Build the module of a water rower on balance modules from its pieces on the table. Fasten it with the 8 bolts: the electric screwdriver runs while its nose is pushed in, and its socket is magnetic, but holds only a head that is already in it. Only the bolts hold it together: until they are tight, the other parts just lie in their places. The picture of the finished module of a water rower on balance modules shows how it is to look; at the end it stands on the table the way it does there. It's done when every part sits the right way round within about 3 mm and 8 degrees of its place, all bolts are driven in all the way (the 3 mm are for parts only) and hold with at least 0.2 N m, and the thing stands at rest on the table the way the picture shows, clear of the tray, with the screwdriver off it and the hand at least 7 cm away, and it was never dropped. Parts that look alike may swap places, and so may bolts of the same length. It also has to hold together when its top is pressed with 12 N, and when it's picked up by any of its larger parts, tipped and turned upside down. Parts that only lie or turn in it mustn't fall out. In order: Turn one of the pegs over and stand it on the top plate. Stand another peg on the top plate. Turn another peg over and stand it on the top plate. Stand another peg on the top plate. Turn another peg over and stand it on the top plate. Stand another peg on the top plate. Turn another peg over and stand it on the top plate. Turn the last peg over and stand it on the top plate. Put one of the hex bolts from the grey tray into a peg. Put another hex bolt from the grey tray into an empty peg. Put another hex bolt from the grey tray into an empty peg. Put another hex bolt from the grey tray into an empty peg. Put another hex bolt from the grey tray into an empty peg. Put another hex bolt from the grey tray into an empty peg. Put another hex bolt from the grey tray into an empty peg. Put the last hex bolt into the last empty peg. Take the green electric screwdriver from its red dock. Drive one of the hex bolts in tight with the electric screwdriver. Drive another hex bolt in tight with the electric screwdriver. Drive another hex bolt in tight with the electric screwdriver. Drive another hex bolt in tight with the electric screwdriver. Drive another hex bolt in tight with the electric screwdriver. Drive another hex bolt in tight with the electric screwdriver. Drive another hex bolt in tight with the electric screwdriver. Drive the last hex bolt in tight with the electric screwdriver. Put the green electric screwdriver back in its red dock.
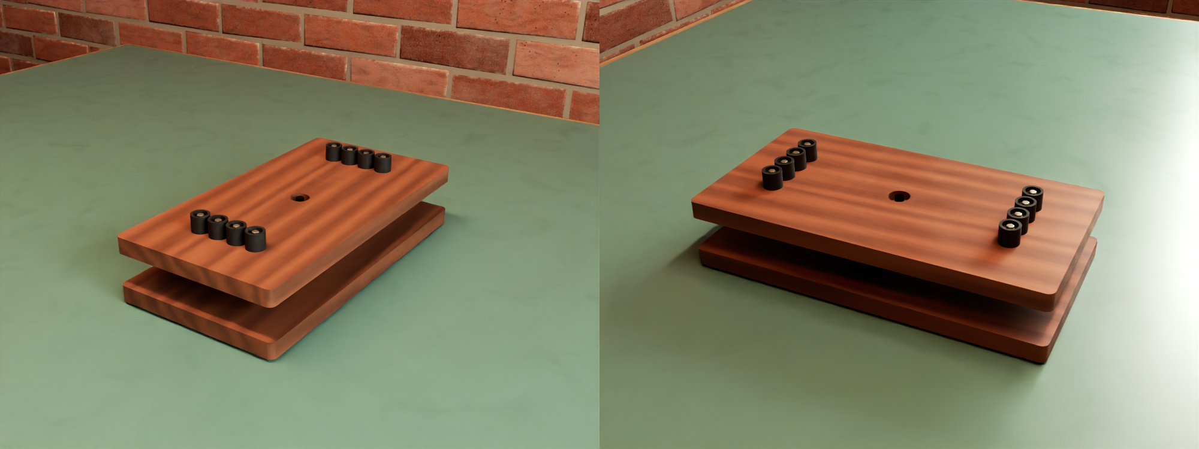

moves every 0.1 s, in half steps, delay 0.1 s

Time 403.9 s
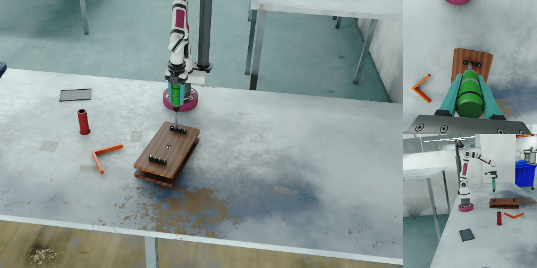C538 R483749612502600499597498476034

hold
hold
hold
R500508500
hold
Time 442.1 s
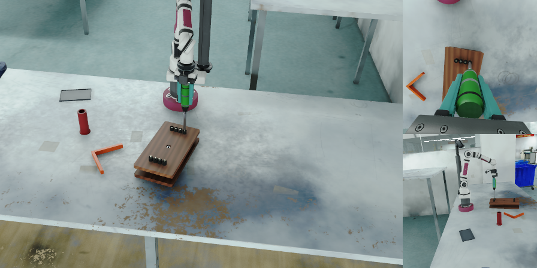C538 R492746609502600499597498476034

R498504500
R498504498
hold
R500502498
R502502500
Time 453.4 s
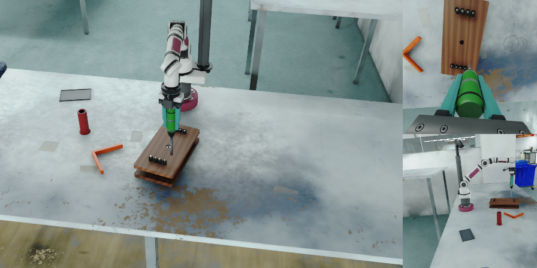C538 R480744564502600500597498475034

hold
hold
R500498500
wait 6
R498498498
R494500498
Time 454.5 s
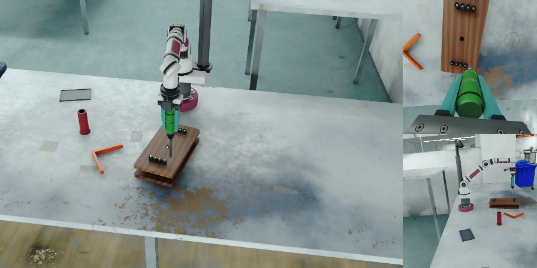C538 R479744562502600499597498475034

R486502495
R480502491
R478504491
R480506491
R486506493
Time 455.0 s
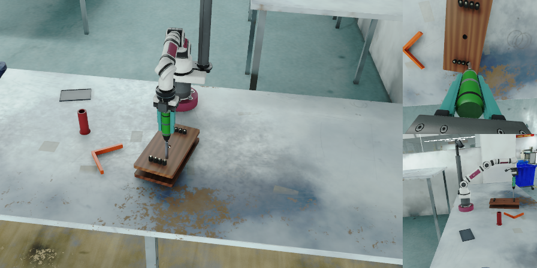C538 R475745560502600499597497475034

R492506498
R498504500
R500504500
hold
hold
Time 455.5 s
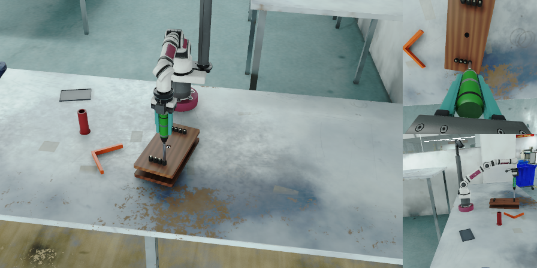C538 R474746559502600499597498475034

hold
R500504502
hold
R498504500
hold
R500502498
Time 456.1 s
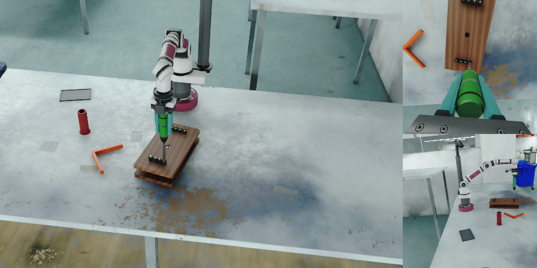C538 R473747559502600499597498475034

R502500498
R502498498
R504498498
R504498500
R502498502
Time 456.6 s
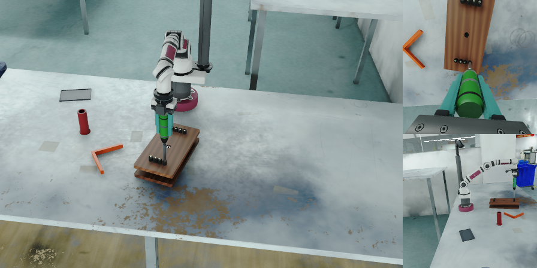C538 R474747559502600499597498475034

R500498504
hold
R498498502
R498498500
hold
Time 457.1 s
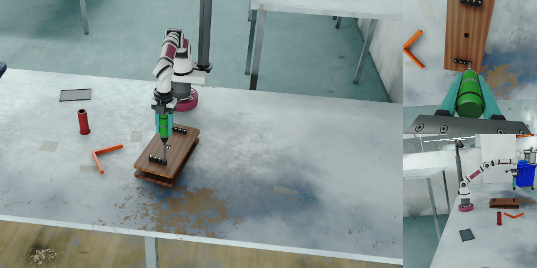C538 R474747560502600499597497475034

R500498498
hold
hold
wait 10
R498498498
hold
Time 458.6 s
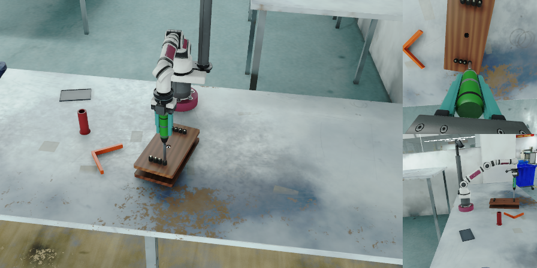C538 R474747559502600499597498475034

R498502500
R500504500
R500506500
R500508498
R500510498
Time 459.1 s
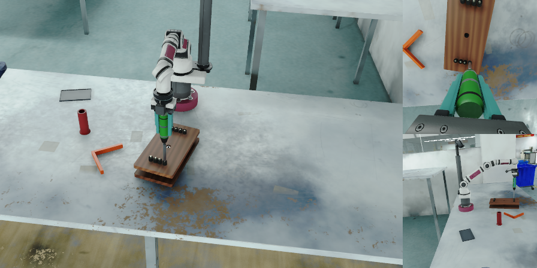C538 R474747559502600499597497475034

hold
R500508500
R500508500
hold
R500508498
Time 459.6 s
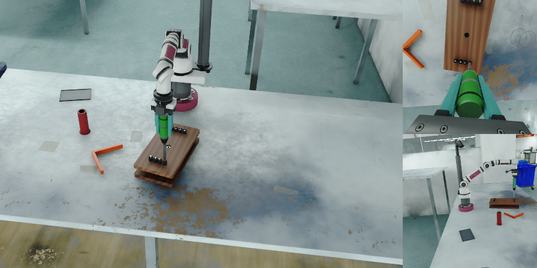C538 R474748559502600499597498475034

hold
hold
R500508500
hold
R500508498
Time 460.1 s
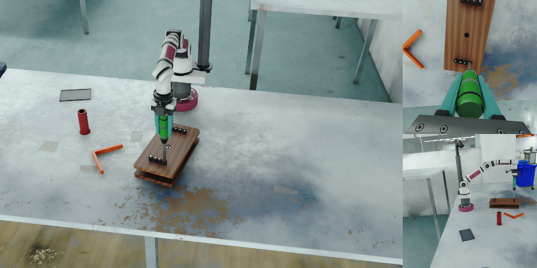C538 R474748559502600499597498475034

hold
hold
hold
hold
hold
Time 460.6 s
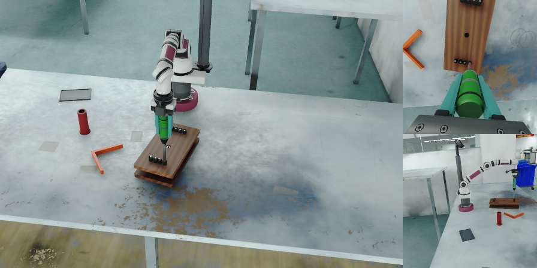C538 R474748559502600499597498475034

hold
hold
R500508500
hold
hold
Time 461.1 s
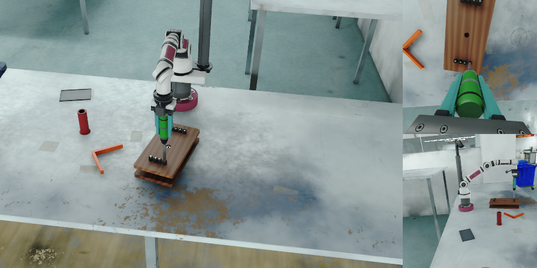C538 R474748559502600499597497475034

R500508498
hold
hold
hold
R500508500
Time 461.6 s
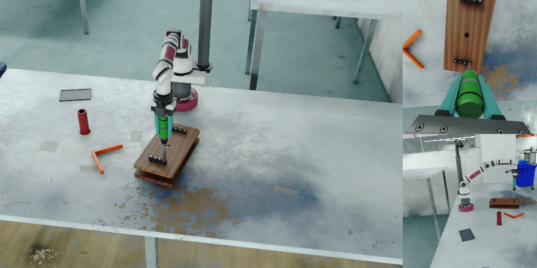C538 R474749559502600499597497475034

hold
hold
R500508498
hold
hold
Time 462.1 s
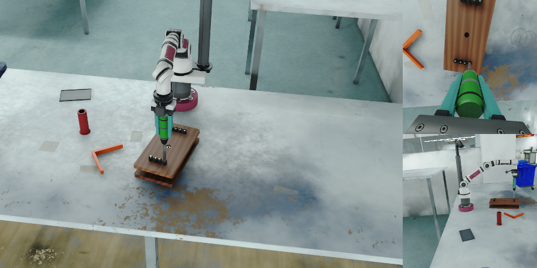C538 R474749559502600499597497475034

hold
R500508500
hold
R500508498
R500508498
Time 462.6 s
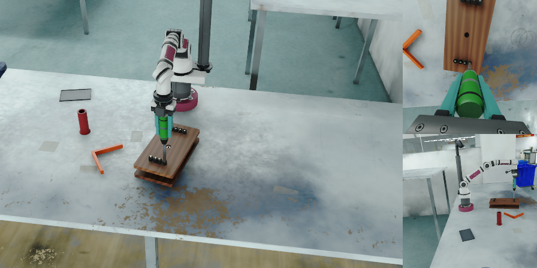C538 R474749559502600499597497475034

hold
hold
R500508500
hold
R500508498
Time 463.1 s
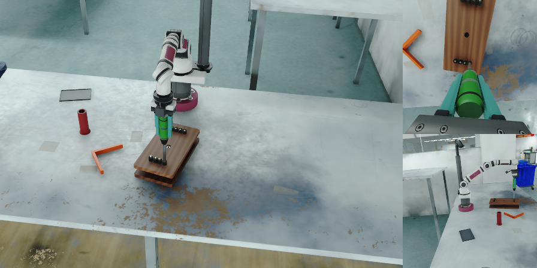C538 R474749559502600499597497475034

R500508498
hold
R500510500
hold
hold
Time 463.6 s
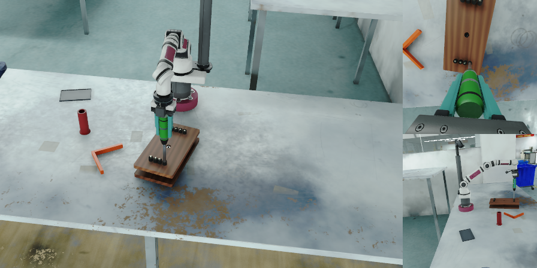C538 R474749559502600499597497475034

hold
hold
hold
hold
hold
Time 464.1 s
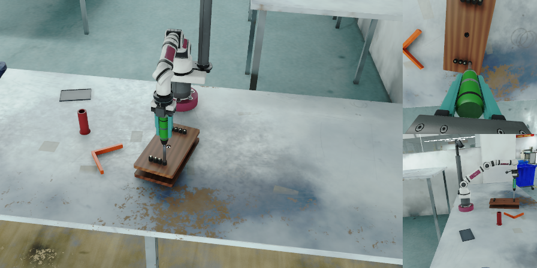C538 R474749559502600499597497475034

hold
hold
hold
hold
hold
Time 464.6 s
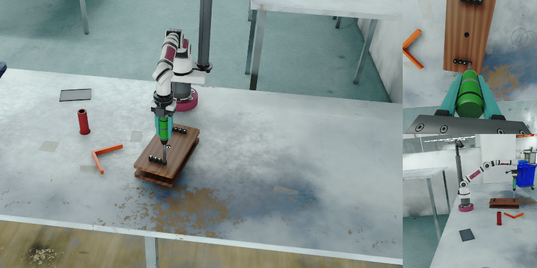C538 R474750559502600499597497475034

hold
hold
hold
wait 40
R500506498
R500504498
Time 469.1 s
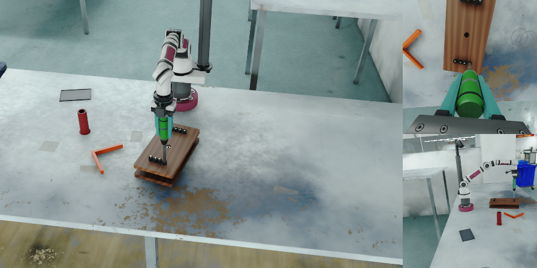C538 R474750559502600499597497475034

R500500498
R500494498
R500488500
R498482500
R496476500
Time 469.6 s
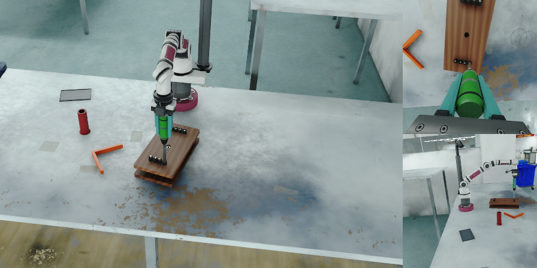C538 R474748559502600499597498475034

R496480500
R496486502
R498492502
hold
hold
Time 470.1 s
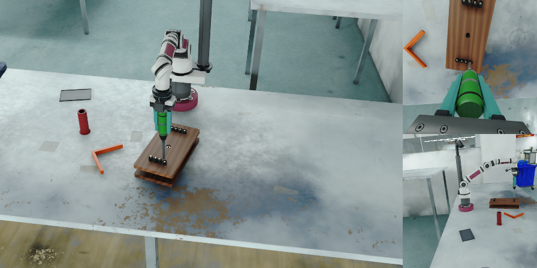C538 R473744560502600499597498475034

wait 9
R498496500
R496498502
R492500504
R488502506
R486502507
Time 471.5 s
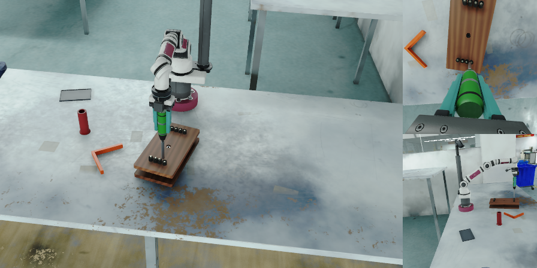C538 R472744560502600499597498475034

R486504507
R488506506
R492506504
R496504502
R500502500
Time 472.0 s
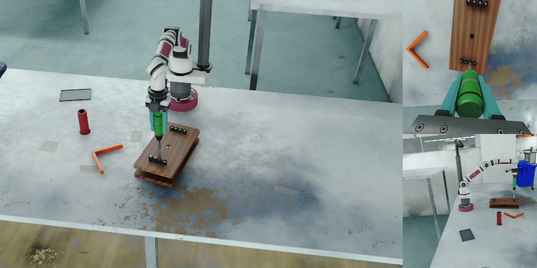C538 R469746561502600499597498475034

R500502500
hold
R500500500
R502500498
hold
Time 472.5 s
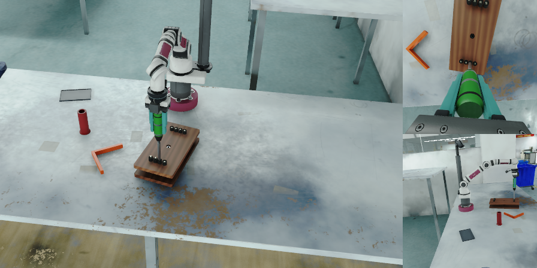C538 R468747561502600499597498475034

R502498498
R502498498
R504498498
R504498500
R502498502
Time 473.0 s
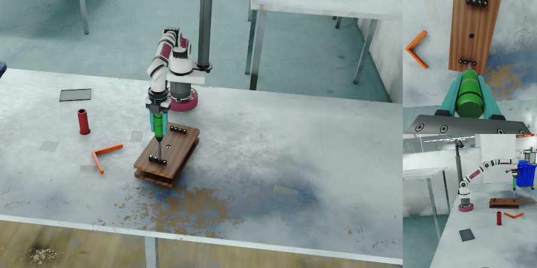C538 R469747561502600499597498475034

R500498504
hold
R498498502
R496498500
hold
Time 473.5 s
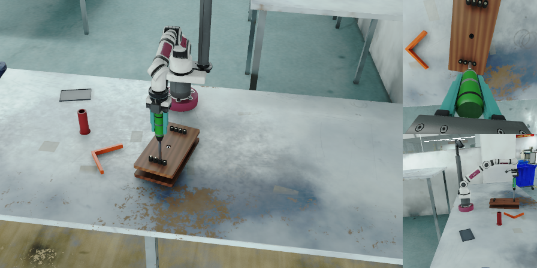C538 R469747561502600499597498475034

R498498498
hold
hold
R502500500
hold
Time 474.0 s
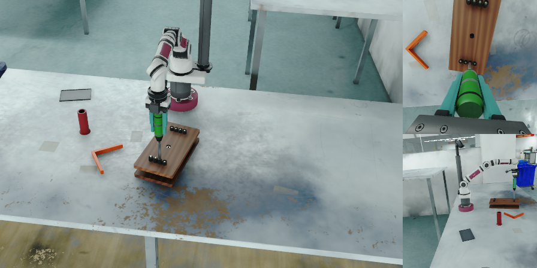C538 R469747561502600499597497475034

hold
R500498500
hold
hold
hold
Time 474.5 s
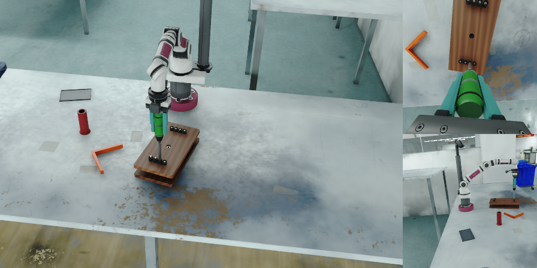C538 R469747561502600499597498475034

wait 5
R500500500
R500502500
R500506500
R500508500
R500508500
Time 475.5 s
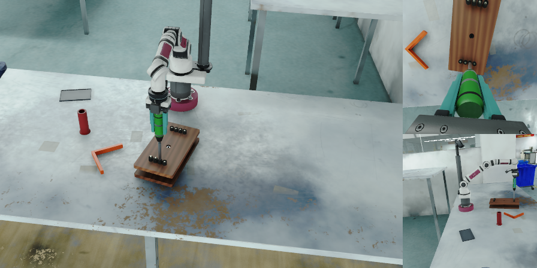C538 R469747561502600499597498475034

R500508500
R500510500
hold
hold
R500508500
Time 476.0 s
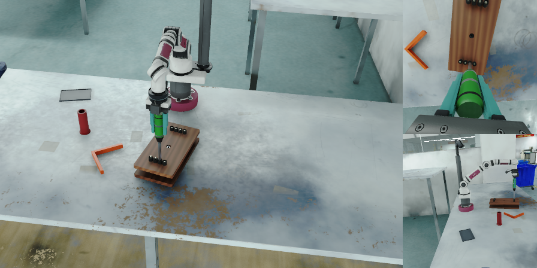C538 R469748561502600499597498476034

hold
hold
R500508498
hold
hold
